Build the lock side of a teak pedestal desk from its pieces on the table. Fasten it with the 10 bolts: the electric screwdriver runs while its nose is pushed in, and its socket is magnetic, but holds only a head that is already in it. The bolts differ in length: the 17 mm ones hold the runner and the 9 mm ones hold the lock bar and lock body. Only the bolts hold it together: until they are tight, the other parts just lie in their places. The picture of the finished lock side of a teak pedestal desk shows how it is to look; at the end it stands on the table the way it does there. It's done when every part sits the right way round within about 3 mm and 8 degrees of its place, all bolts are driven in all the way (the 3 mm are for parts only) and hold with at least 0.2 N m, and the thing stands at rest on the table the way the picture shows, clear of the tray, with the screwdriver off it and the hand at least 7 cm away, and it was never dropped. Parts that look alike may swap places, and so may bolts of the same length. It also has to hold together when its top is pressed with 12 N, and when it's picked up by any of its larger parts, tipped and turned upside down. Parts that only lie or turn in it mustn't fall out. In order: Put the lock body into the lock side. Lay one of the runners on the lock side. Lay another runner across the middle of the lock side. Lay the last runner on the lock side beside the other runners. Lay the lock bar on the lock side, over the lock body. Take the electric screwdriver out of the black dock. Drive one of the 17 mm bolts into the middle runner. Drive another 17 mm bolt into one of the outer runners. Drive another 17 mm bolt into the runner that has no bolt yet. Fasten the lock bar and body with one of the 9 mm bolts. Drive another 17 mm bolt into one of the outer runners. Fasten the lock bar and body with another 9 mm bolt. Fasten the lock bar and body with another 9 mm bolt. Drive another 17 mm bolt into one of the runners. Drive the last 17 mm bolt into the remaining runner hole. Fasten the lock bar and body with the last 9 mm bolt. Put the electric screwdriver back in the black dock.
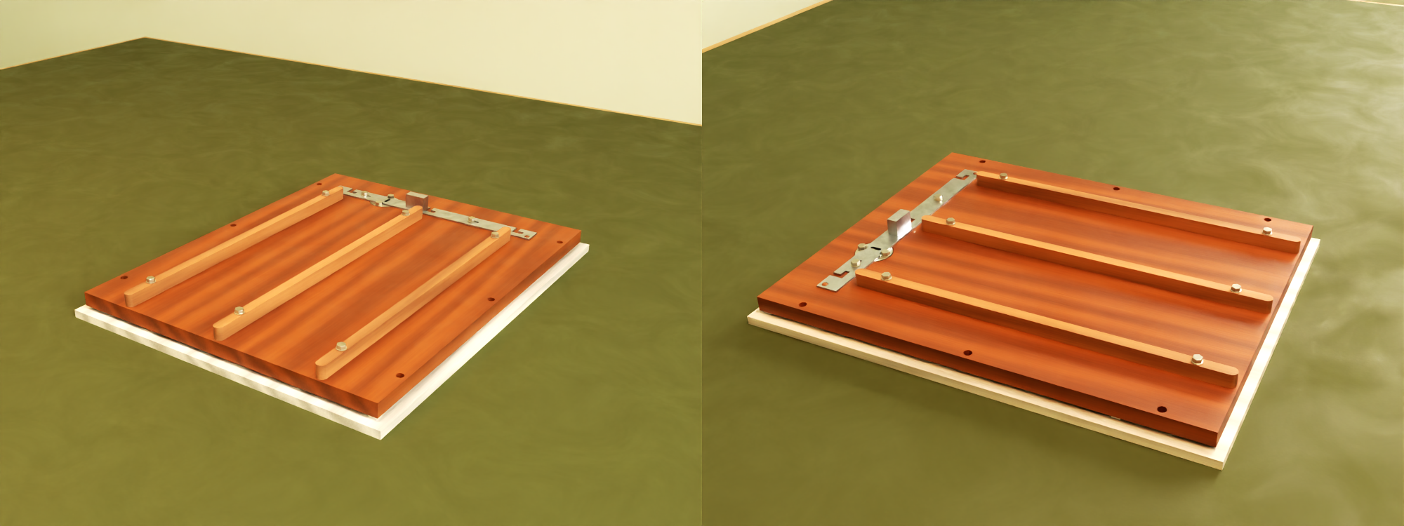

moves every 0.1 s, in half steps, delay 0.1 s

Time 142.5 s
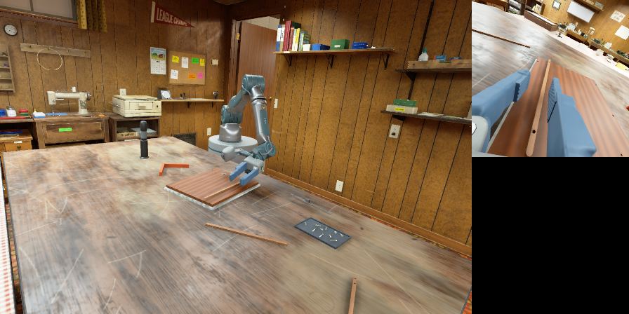C517 R503600506441530425420489559043e524506613

R518492534
R512496522
R504496512
R500498507
hold
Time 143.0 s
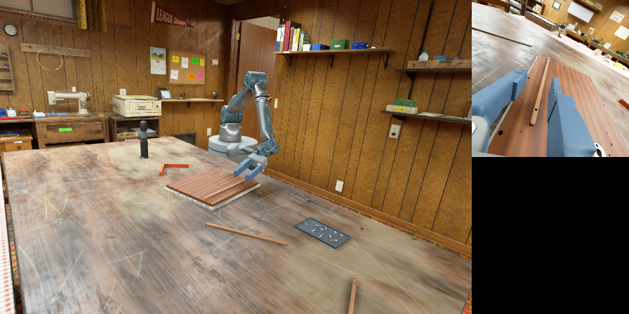C517 R506599512440530425420489559042e526504616

hold
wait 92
R499490502
R499472502
R490454508497504501505
R469446518496510499500
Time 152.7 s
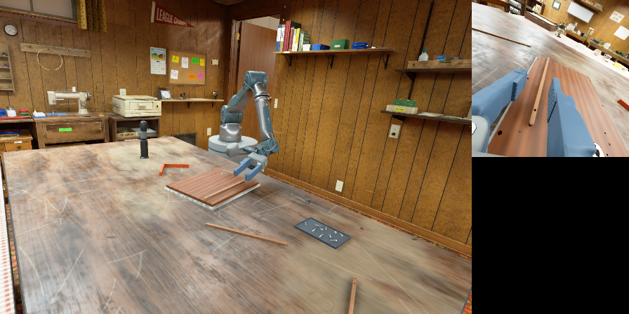C517 R506596512440529425420489559042e525501617

R442452529497518501500
R420462540499526502500
R408478551501532503500
R401490554499536504500
R399496553501540506503
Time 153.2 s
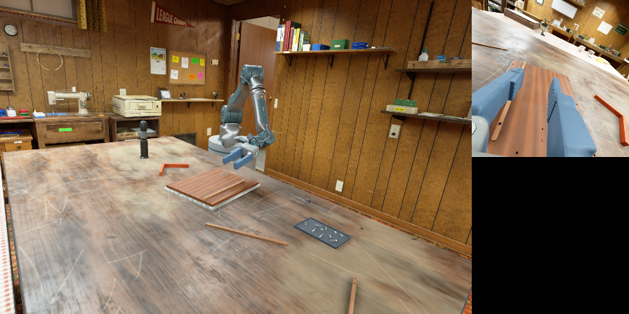C517 R486587523424527441436489576047e519496620

R397500556502542504500
R398498559502544504500
R398498559501546503500
R401498559501548503504
R399500560499548502500
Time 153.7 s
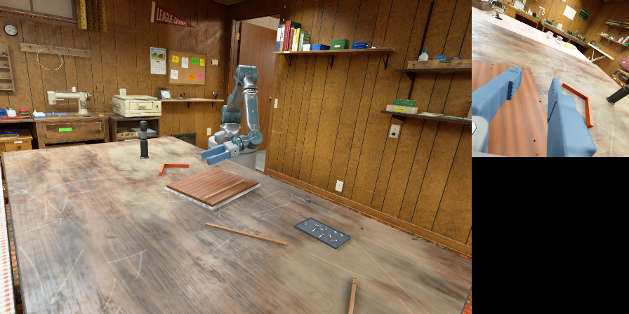C517 R463587535408526470466486593055e510499615

R399500560499548502500
R403500558500548500500
R411498554498544499500
R418496551498540499500
R427496545498536499505
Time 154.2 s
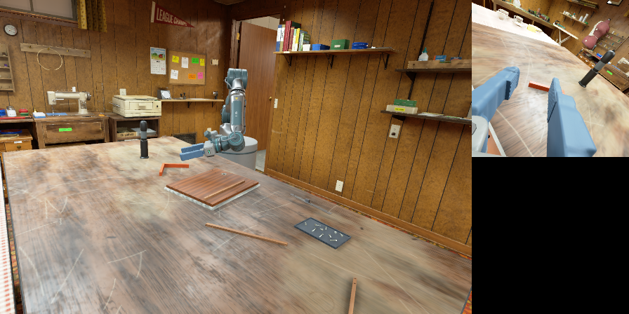C517 R438588549404526508505487599054e498503611

R436496539498530499500
R446498531497524498500
R455496528497520498496
R463496523498516499500
R472498517500512500500
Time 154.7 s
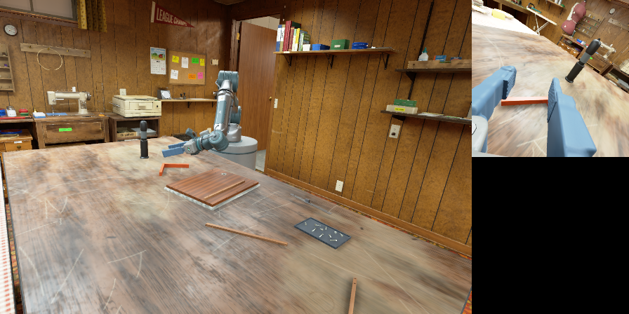C517 R423588558409528531529488595056e489506609

R479498513500508500500
hold
hold
hold
R499498502
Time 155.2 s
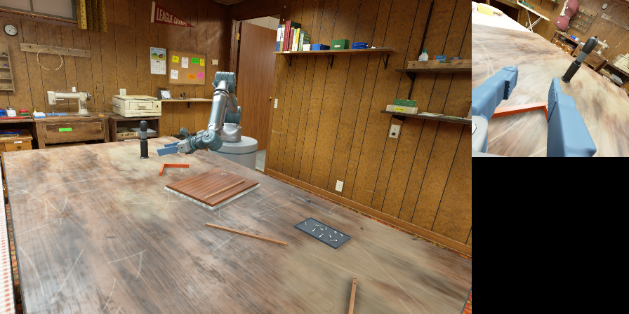C517 R420588560411528535533488594056e487507609

hold
B500501500
B500505500
B500511500
B500518500
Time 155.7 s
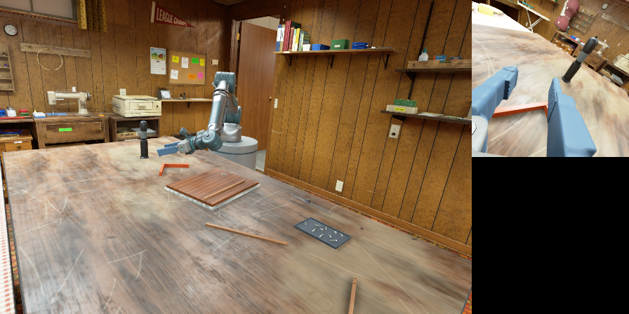C517 R421588558411529535533488594056e488507607

B500525500
B500532501
B500538501
B500544501
B500550500
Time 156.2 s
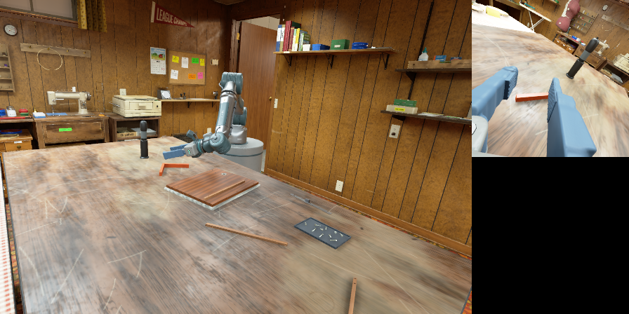C517 R434588543411528534532488594056e499507595

B500555500
B501560501
B501564501
B500568501
B500571501
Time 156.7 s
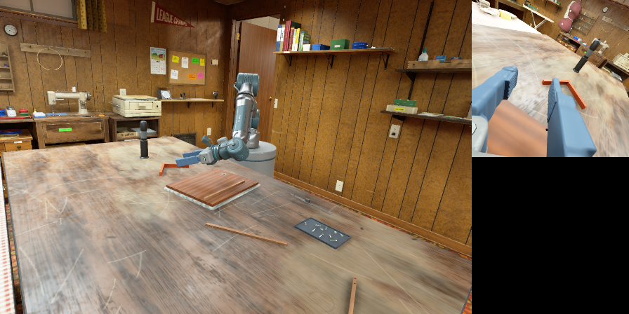C517 R453588521410528534532488594056e520507571

B500574501
B501576501
B501578501
B500578501
B500578500
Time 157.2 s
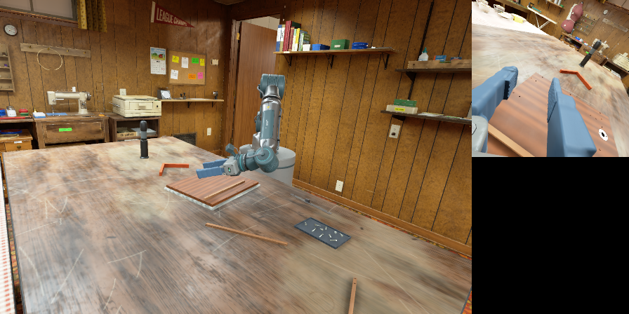C517 R482588489410528534532488594056e545507542

B500577500
B501576501
B500574501
B500572501
B500569501
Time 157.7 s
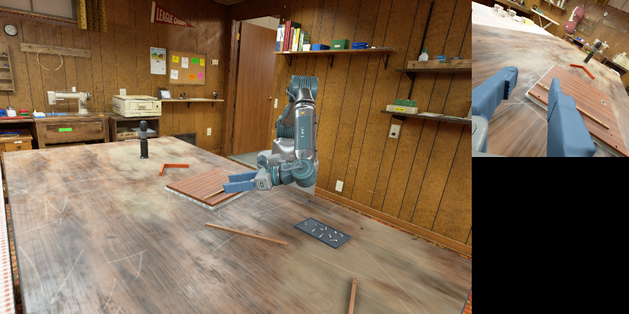C517 R505588463410528534532488594056e571507513

B501566501
B500561501
B500556500
B500551500
B501546501
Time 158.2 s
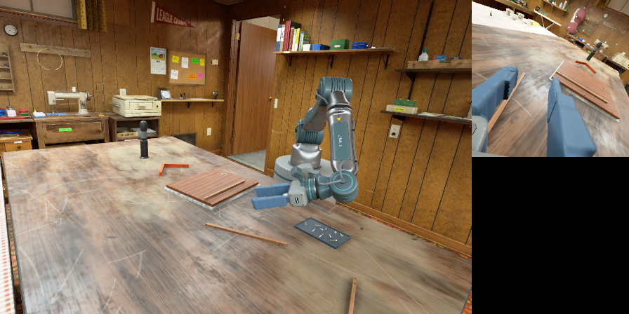C517 R525588440410528534532488594056e591507490

B500540501
B500534500
B500527500
B500520500
B500513500
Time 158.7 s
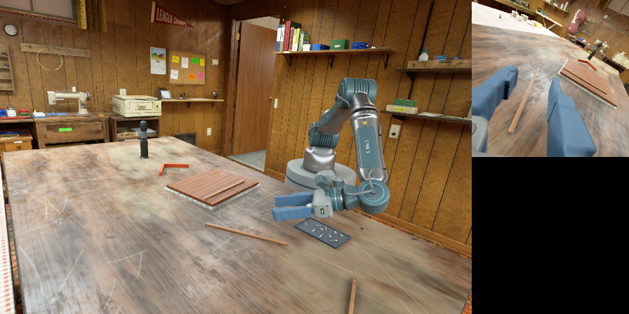C517 R536588427410528534531488594056e602507478

B500507500
hold
hold
hold
hold
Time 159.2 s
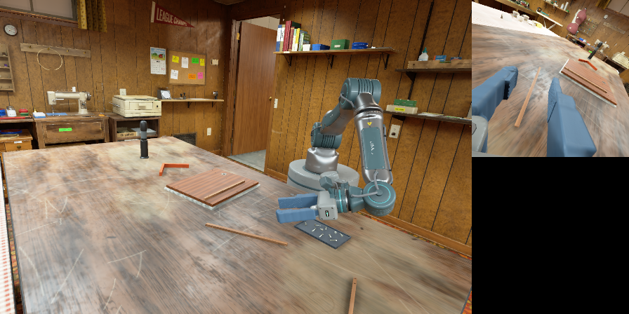C517 R537588426410528534531488594056e603507476

hold
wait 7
R497502505
R489514509
R481526514
R476532515
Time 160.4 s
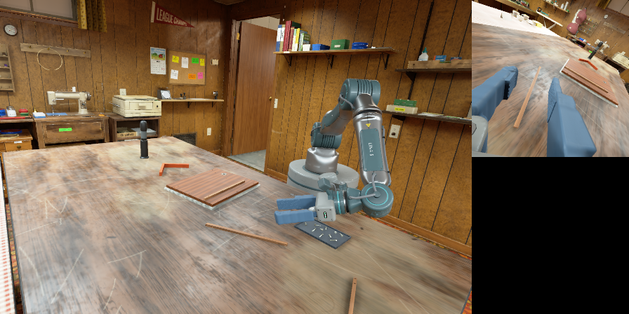C517 R535591427410528534531488594056e602509476

R476530515
R479528513
R485522512
R491518511
R493510510
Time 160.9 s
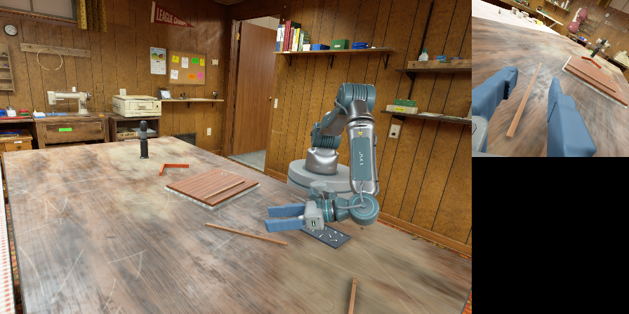C517 R530599430410528534531488594056e599512474

hold
hold
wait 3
R499498502
hold
R501498503
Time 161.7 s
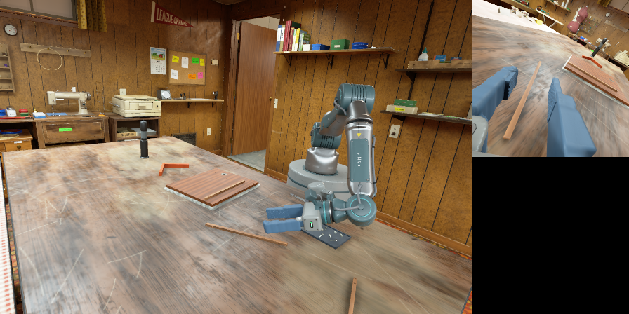C517 R530599430410528534531488594056e598512474

hold
hold
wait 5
R499498502500500500489
R491498503
R479498506500500500478
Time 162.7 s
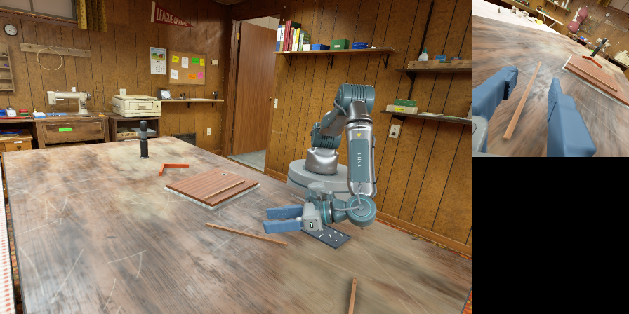C517 R529599430410528534531488594037e598512474

R470506509
R468518508498500499492
R474528507
R487528506
R496524502
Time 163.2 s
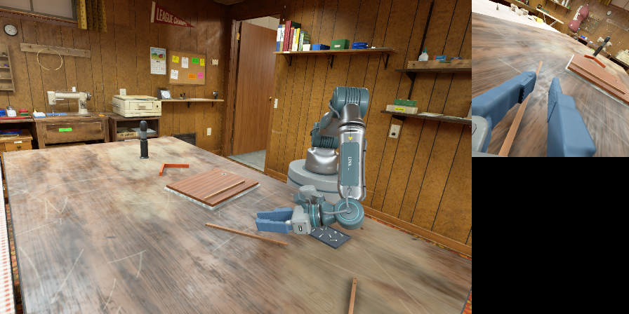C517 R523604431410529534532488594027e594516473

R499520502
R499512502
hold
hold
hold
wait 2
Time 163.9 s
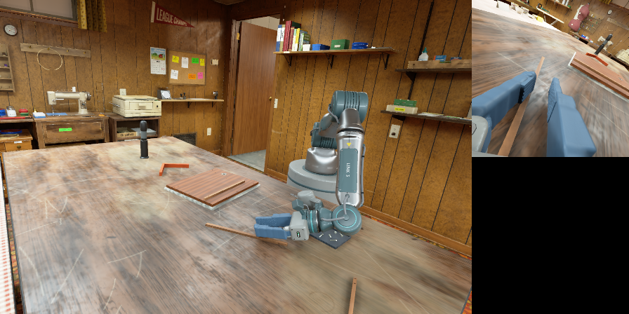C517 R523608431410529533531488594027e594518472

R502498501
R502500501
R502502501
R501502503
hold
R501500503
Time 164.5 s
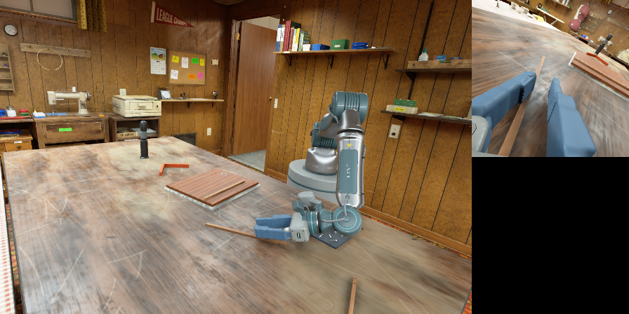C517 R523608431410529534531488594027e594519472

R501502503
R501502503
R501498503
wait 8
R501500503
R499502502
R497502501
